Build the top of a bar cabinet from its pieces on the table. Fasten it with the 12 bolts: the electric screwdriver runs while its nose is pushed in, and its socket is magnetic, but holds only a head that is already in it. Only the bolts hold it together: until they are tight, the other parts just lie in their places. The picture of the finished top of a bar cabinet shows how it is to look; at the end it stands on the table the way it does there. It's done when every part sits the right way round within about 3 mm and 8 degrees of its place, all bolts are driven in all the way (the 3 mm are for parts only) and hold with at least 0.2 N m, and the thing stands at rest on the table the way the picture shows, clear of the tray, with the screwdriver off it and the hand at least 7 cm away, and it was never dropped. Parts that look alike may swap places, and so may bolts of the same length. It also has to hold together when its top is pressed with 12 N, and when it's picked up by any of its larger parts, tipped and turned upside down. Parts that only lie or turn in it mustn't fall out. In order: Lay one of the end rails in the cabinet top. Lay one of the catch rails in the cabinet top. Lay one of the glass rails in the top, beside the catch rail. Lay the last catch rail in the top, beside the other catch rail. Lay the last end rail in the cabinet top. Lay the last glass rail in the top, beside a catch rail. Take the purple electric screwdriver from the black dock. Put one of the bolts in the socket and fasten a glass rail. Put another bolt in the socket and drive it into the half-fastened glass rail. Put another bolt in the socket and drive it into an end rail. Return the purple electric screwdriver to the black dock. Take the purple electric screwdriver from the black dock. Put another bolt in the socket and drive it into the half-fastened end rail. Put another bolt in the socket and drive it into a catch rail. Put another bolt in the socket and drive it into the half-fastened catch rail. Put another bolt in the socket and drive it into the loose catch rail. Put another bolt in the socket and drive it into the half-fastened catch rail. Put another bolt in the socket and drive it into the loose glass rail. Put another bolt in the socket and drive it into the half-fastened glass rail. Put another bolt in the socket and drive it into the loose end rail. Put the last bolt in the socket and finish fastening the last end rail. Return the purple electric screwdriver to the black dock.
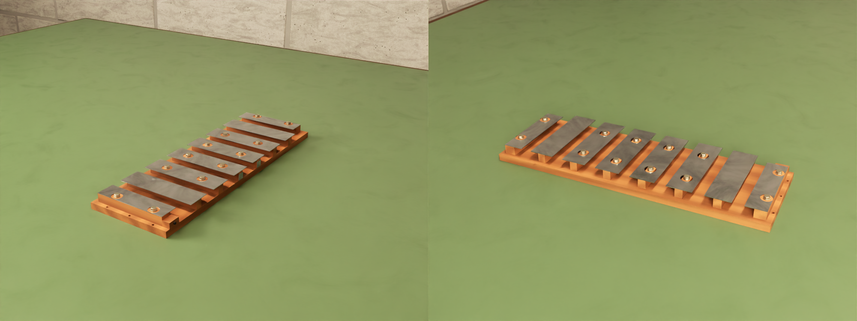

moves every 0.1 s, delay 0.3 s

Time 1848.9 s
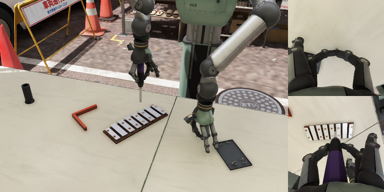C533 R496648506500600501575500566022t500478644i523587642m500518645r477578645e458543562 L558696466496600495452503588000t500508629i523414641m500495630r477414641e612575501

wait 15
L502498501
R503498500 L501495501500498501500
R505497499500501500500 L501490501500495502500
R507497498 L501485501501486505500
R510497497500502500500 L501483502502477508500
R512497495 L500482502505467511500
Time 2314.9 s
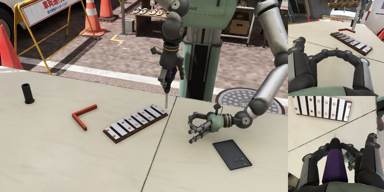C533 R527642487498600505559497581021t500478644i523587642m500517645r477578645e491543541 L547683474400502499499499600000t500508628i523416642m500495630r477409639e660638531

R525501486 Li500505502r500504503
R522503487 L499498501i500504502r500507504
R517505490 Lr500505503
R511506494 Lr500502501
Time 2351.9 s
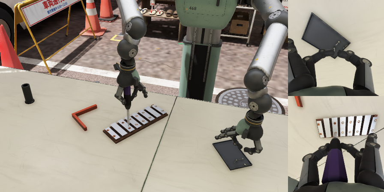C533 R483659481498600506575498566021t500478644i523587642m500517645r477578645e474556545 L596689438501600506572504430006t500513629i523398629m500489631r477398629e622585499

hold
hold
hold
hold
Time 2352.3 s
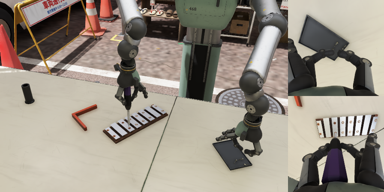C533 R483660481498600506575498566021t500478644i523587642m500517645r477578645e474557545 L596690438503600506570502429006t500513629i523398629m500489631r477398629e620586499

hold
hold
hold
hold
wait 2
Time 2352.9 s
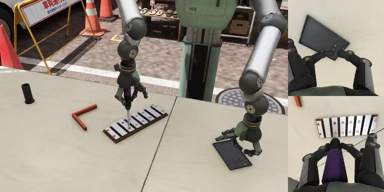C533 R483660481498600506575498566021t500478644i523587642m500517645r477578645e474557545 L596690439503600506570502429006t500513629i523398629m500489631r477398629e620586499

hold
hold
hold
hold
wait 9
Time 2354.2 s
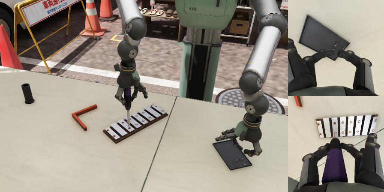C533 R483660481498600506575498566021t500478644i523587642m500517645r477578645e474557545 L596690439503600506570502429006t500513629i523398629m500489631r477398629e620586499

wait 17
R501498501
R501499500
R501500500
R501500501
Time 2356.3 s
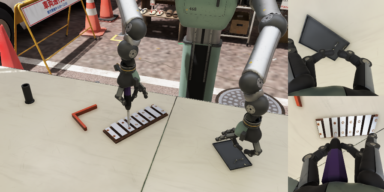C533 R483660481498600506575498566021t500478644i523587642m500517645r477578645e474557545 L596690439503600506570502429006t500513629i523398629m500489631r477398629e620586499

R501500502
R501500502
R501500502
R501500502
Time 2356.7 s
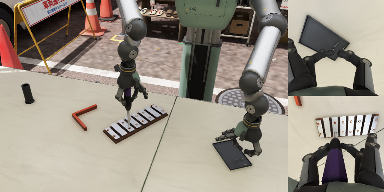C533 R483660481498600506575498566021t500478644i523587642m500517645r477578645e474558545 L596690439503600506570502429006t500513629i523398629m500489631r477398629e620586499

R502500501
R502501501m500467482
R500498502
hold
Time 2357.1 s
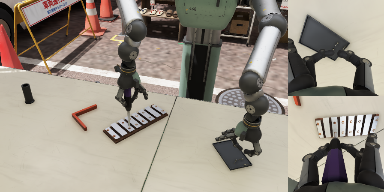C533 R483661481498600506575498566021t500478644i523587642m500517645r477578645e474558545 L596690439503600506570502429006t500513629i523398629m500489631r477398629e620586499

hold
hold
hold
hold
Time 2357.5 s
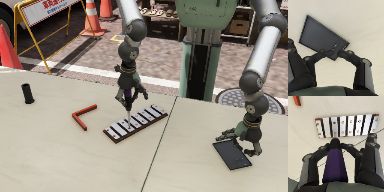C533 R483661481498600506575498566021t500479644i523587642m500517645r477578645e474558545 L596690439503600506570502429006t500513629i523398629m500489631r477398629e620586499

hold
R501498501
hold
hold
R501497502
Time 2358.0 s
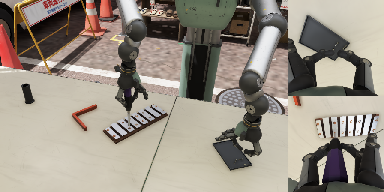C533 R483661481498600506575498566021t500479644i523587642m500517645r477578645e474558545 L596690439503600506570502429006t500513629i523398629m500489631r477398629e620586499

R501495502
R500495501
hold
R501499500
hold
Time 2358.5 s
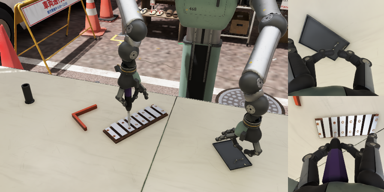C533 R483661481498600506575498566021t500479644i523587642m500517645r477578645e474558545 L596690439503600506570502429006t500513629i523398629m500489631r477398629e620586499

hold
hold
hold
hold
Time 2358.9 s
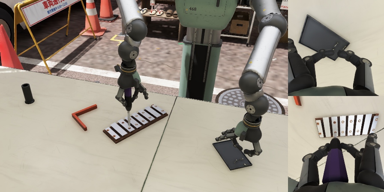C533 R483661480498600506575498566021t500479644i523587642m500517645r477578645e474558544 L596690439503600506570502429006t500513629i523398629m500489631r477398629e620586499

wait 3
R501499502
R501500502
R501500502
R500500501
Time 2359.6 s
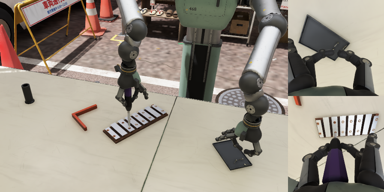C533 R483661480498600506575498566021t500479644i523587642m500517645r477578645e474558545 L596690439503600506570502429006t500513629i523398629m500489631r477398629e620586499

R500500501
R501501501
R501502502
R500503502e501510497
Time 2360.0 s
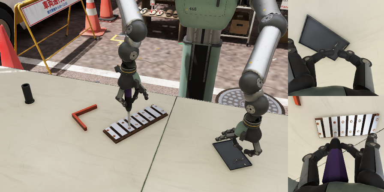C533 R483662480498600506575498566021t500479644i523587642m500517645r477578645e474558544 L596690439503600506570502429006t500513629i523398629m500489631r477398629e620586499

R500502502
R500501502
R500500501
R501501501
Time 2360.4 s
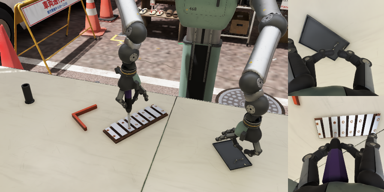C533 R483664481498600506575498566021t500479644i523587642m500517645r477578645e474561544 L596690439503600506570502429006t500513629i523398629m500489631r477398629e620586499

R501498502
hold
hold
hold
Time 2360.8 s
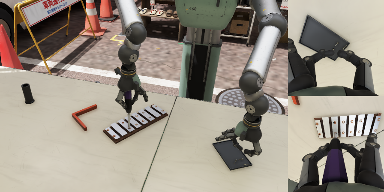C533 R483664481498600506575498566021t500479644i523587642m500517645r477578645e474561544 L596690439503600506570502429006t500513629i523398629m500489631r477398629e620586499

hold
hold
hold
hold
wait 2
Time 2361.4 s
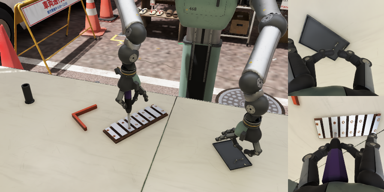C533 R483664481498600506575498566021t500479644i523587642m500517645r477578645e473561544 L596690439503600506570502429006t500513629i523398629m500489631r477398629e620586499

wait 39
Rm500466481
hold
hold
R500500502
R500503502
R501505502
R501506502
L500499502
R500504503
Rm500467482
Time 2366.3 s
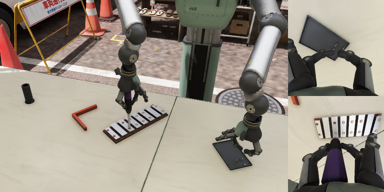C533 R483665481497600506575498566021t500479644i523587642m500517645r477578645e474562544 L596690439503600506570502429006t500513629i523398629m500489631r477398629e620586499

R500504503
R501505503
hold
hold
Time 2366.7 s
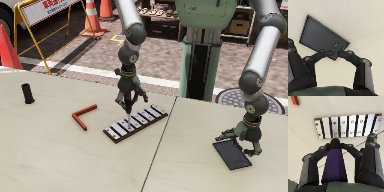C533 R483665481497600506575498566021t500479644i523587642m500517644r477578645e473562544 L596690439503600506570502429006t500513629i523398629m500489631r477398629e620586499

hold
hold
R500505503
hold
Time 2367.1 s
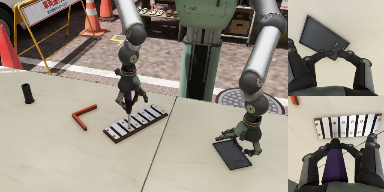C533 R483665481497600506575498566021t500479644i523587642m500517644r477578645e473562544 L596690439503600506570502429006t500513629i523398629m500489631r477398629e620586499

hold
hold
R501505502
hold
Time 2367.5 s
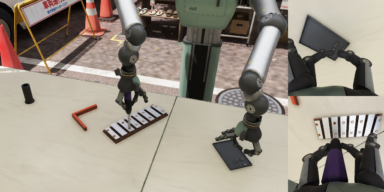C533 R483665481497600506575498566021t500479644i523587642m500517644r477578645e473562544 L596690439503600506570502429006t500513629i523398629m500489631r477398629e620586499

hold
R500505503
hold
hold
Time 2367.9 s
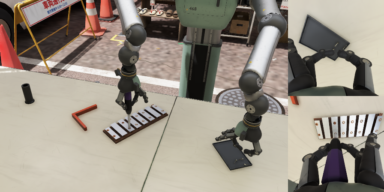C533 R483666481497600506575498566021t500479644i523587642m500517644r477578645e473562544 L596690439503600506570502429006t500513629i523398629m500489631r477398629e620586499

hold
R501505503
hold
hold
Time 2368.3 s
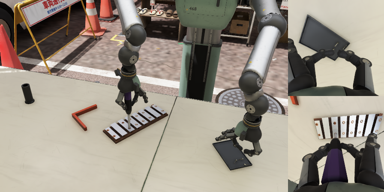C533 R483666481497600506575498566021t500479644i523587642m500517644r477578645e473562544 L596690439503600506570502429006t500513629i523398629m500489631r477398629e620586499

R500505502
hold
hold
hold
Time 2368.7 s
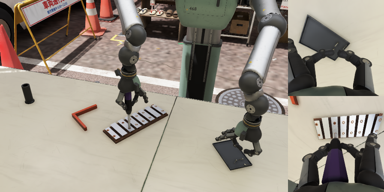C533 R483666481497600506575498566021t500479644i523587642m500517644r477578645e473562544 L596690439503600506570502429006t500513629i523398629m500489631r477398629e620586499

hold
Re491542502
R501505503 Le496503501
R497505506t500523490m500467483
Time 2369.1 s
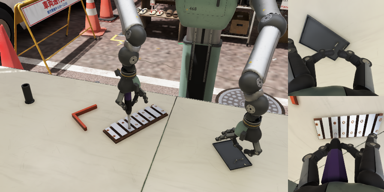C533 R483666481497600506575498566021t500479644i523587642m500517644r477578645e473562544 L596690439503600506570502429006t500513629i523398629m500489631r477398629e620586499

hold
hold
hold
hold
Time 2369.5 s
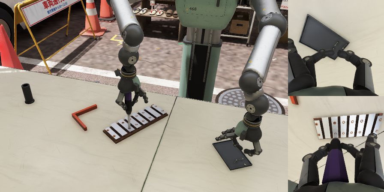C533 R483666481498600506575498566021t500479644i523587642m500518644r477578645e470571545 L596690439503600506570502429006t500513629i523398629m500489631r477398629e620586499

hold
R500505503
hold
R500505502 L501499502
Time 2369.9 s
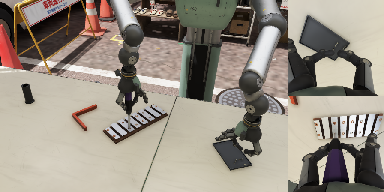C533 R483666481498600506575498566021t500479644i523587642m500518644r477578645e470571545 L596690439503600506570502429006t500513629i523398629m500489631r477398629e620586499

hold
hold
R500505503
hold
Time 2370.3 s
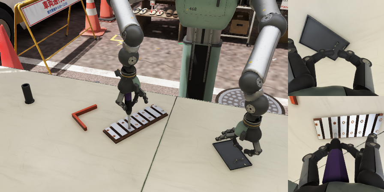C533 R483666481498600506575498566021t500479644i523587642m500518644r477578645e471571545 L596690439503600506570502429006t500513629i523398629m500489631r477398629e620586499

R500505503
L500503502500501500500
L499507502500502500500
R500506502 L499512503500503500500
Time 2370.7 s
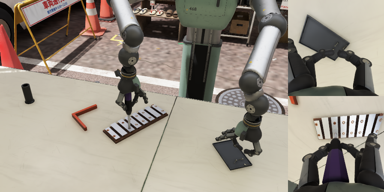C533 R483667481498600506575498566021t500479644i523587642m500518644r477578645e470571545 L596690439503600506570502429006t500513629i523398629m500489631r477398629e620586499

L499514503500504500500
L498516503500504500500
R500505503 L499514501500503500500
L500509502
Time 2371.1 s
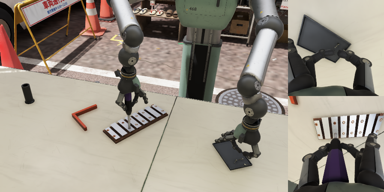C533 R483667481498600506575498566021t500479644i523587642m500518644r477578645e471571545 L595695439503600506567503426006t500513629i523398629m500489631r477398629e617591501

R500505503 L501504502
L501504502
L501505502
L501503501
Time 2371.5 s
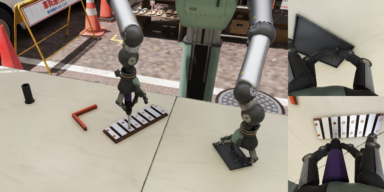C533 R483667481498600506575498566021t500479644i523587642m500518644r477578645e470571545 L595700439503600506565503424006t500513629i523398629m500489631r477398629e613596502

L501502503
hold
L501500503
hold
